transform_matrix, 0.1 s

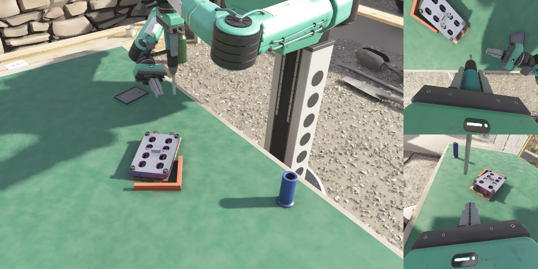R 429 -154 845, 15 90 -41, 95 -2 31, 2. L 420 -68 1041, -1 1 -100, -16 -99 0, 34. Base. Camera 975 886 1527, -46 -66 -59, -82 57 0
right matrix: -0.270 0.951 0.148 0.429 0.435 -0.017 0.900 -0.154 0.859 0.308 -0.409 0.845; gripper: 0.002
left matrix: 0.986 -0.164 -0.008 0.420 -0.164 -0.987 0.006 -0.068 -0.009 -0.005 -1.000 1.041; gripper: 0.034
base: 0.000 0.000 0.000

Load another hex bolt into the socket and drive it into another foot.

right matrix: -0.073 0.984 0.161 0.418 0.269 -0.137 0.953 -0.121 0.960 0.113 -0.255 0.849; gripper: 0.000
left matrix: 0.986 -0.164 -0.008 0.420 -0.164 -0.986 0.005 -0.067 -0.008 -0.003 -1.000 1.041; gripper: 0.024
